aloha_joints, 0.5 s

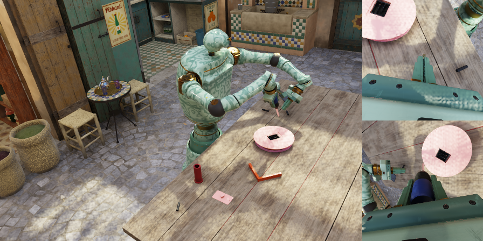R joints 96 27 -68 89 131 -101 93, 533 -37 291, 0 48 -88, 1 -88 -48, 37. L joints 81 49 -84 80 152 -101 114, 482 221 105, -36 -56 -75, -85 53 1, 2. Torso joints 271. Base. Camera 1156 -1445 1173, -59 61 -54, 76 64 -11
[1.414, 0.855, -1.459, 1.392, 2.655, -1.755, 1.981, 0.02, 1.677, 0.475, -1.195, 1.558, 2.290, -1.769, 1.628, 0.34, 0.271, 0.000, 0.000, 0.000]

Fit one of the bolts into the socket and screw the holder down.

[1.301, 0.821, -1.409, 1.534, 2.476, -1.097, 2.140, 0.00, 1.660, 0.463, -1.198, 1.555, 2.264, -1.751, 1.622, 0.19, 0.272, 0.000, 0.000, 0.000]
